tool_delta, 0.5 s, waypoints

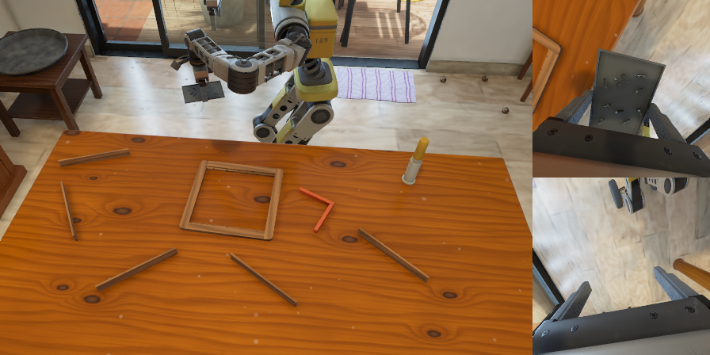R -222 988 1741, 0 100 0, -10 0 -99, 110. L -236 989 1254, 0 100 0, -24 0 97, 96. Base. Camera 1171, 0 77 64, 100 0 0

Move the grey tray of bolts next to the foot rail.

R482532499500499489500 L487467497500501489484 B567505589
